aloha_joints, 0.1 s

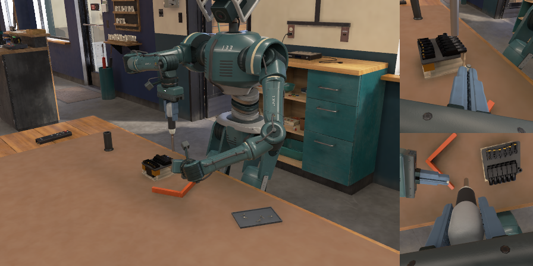R joints 86 13 -83 102 88 -97 88, 379 20 283, 0 0 -100, 2 -100 0, 34. L joints 32 32 -52 70 123 -83 67, 384 80 106, -39 -88 -26, -88 44 -16, 2. Torso joints 460. Base. Camera 1211 1233 722, -59 -74 -33, -77 63 -3
[0.566, 0.563, -0.904, 1.219, 2.139, -1.450, 1.162, 0.02, 1.501, 0.223, -1.447, 1.788, 1.527, -1.690, 1.536, 0.31, 0.460, 0.000, 0.000, 0.000]

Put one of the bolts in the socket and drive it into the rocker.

[0.576, 0.501, -0.908, 1.168, 2.184, -1.455, 1.258, 0.00, 1.505, 0.224, -1.443, 1.794, 1.529, -1.693, 1.540, 0.00, 0.459, 0.000, 0.000, 0.000]
